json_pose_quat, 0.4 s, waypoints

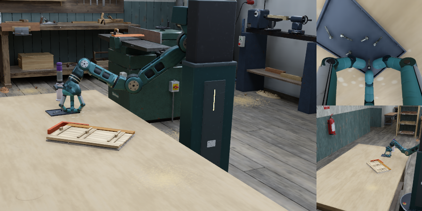R 272 539 2, 0 0 -100, 24 -97 0, 18, tips 0 -17 137, 15 9 137, -15 9 136. Base. Camera -1737 1104 593, 86 -45 -26, -46 -89 3
{"arm": {"position": [0.272, 0.539, 0.002], "rotation": [0.000, -0.993, -0.121, 0.002], "gripper": 0.018, "thumb": [0.000, -0.017, 0.137], "index": [0.015, 0.009, 0.137], "middle": [-0.015, 0.009, 0.136]}, "base": [0.000, 0.000, 0.000]}

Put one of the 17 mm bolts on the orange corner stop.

{"arm": {"position": [0.272, 0.539, -0.001], "rotation": [0.002, -0.993, -0.121, 0.000], "gripper": 0.007, "thumb": [0.000, -0.011, 0.135], "index": [0.008, 0.005, 0.134], "middle": [-0.010, 0.005, 0.134]}}
